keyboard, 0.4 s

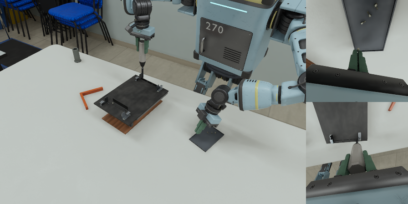R -39 551 1001, 0 100 0, -88 0 48, 33. L 228 775 671, -33 94 -13, 37 0 -93, 2. Base. Camera 826, 2 67 74, 100 -3 0

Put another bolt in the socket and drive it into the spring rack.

R> f1 x32 L> r9 w1 x1
